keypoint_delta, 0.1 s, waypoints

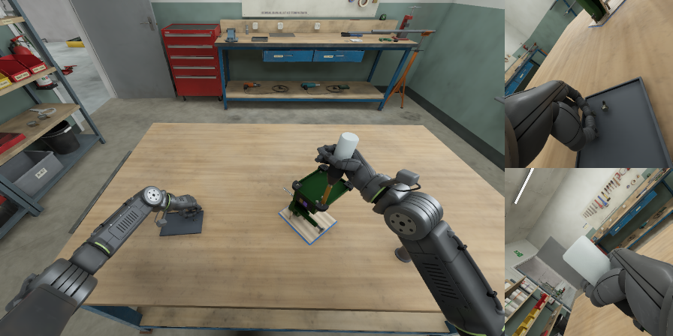R 158 290 350, -94 -2 34, 34 -3 94, 0, tips 15 42 99, 17 45 104, 4 35 100, -10 40 102, -24 56 92. L -232 672 433, 7 100 5, -85 8 -53, 0, tips 15 -33 89, 16 -45 90, 6 -37 54, -8 -36 48, -18 -34 44. Base. Camera 671, 0 69 72, 100 0 0

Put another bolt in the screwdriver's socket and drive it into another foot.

R502501508500501500500503500t508525482i499472483m500500499r500500499l500499500 L499501500500501501501501500t501499501i500502499m500500500r500500500l500500500 B500501500
